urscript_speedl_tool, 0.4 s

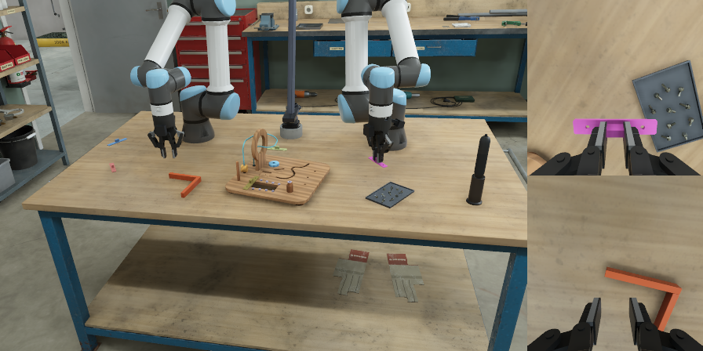R -383 682 1558, 0 100 0, 99 0 -10, 30. L 362 687 1461, 2 100 1, 39 1 -92, 17. Camera 796, -2 46 89, 100 5 0

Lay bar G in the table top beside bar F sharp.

speedl(in_tool([0.064, -0.213, 0.033, 0.00, 0.02, 0.80]), a=5) # right
rq_move(166) # right
speedl(in_tool([-0.218, -0.072, -0.018, 0.00, -0.01, 0.48]), a=5) # left
rq_move(224) # left
